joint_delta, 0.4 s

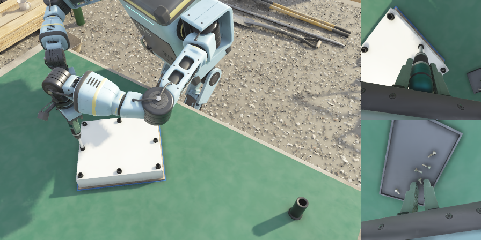R joints 89 47 -91 106 68 -79 167, 441 -233 776, -1 -3 -100, 97 -25 0, 12. L joints 100 24 -70 83 75 -102 55, 560 131 954, 1 0 -100, 0 -100 0, 31. Torso joints 435. Base. Camera 745 915 1819, -43 -49 -76, -76 65 0

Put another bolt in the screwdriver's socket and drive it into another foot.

R501499501497501500498495 L495502499500498507498469
